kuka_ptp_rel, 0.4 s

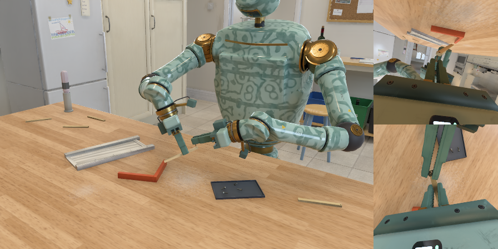R joints 74 20 -61 81 114 -105 134, 544 -33 855, -11 41 -90, 76 63 19, 11. L joints 49 33 -51 104 98 -47 -25, 517 -6 888, 22 -91 -35, 97 25 -2, 6. Torso joints 246. Base. Camera 1325 535 1286, -77 -55 -33, -58 81 1

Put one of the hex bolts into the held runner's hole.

R: GRIP(0.0)
L: PTP_REL {A1 -0.41, A2 0.29, A3 0.11, A4 0.14, A5 0.20, A6 0.12, A7 -0.49}
L: GRIP(0.0)
